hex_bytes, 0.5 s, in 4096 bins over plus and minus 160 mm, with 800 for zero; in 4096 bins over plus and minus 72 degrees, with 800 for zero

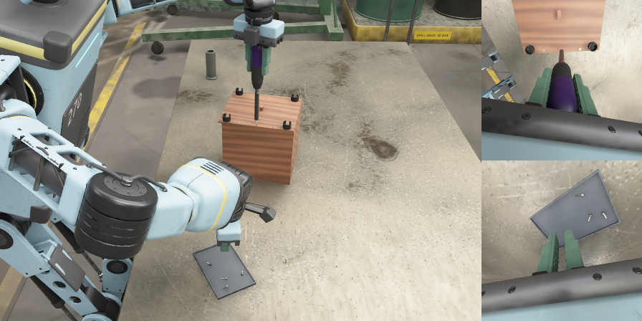R -36 800 751, -8 98 18, 9 18 -98, 11. L 43 530 1082, 0 100 0, 87 0 -49, 30. Base. Camera 881, 0 60 80, 100 0 0

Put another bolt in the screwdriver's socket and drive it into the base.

788A0D9A77217E99B0E66800800800800800800FF4800800800
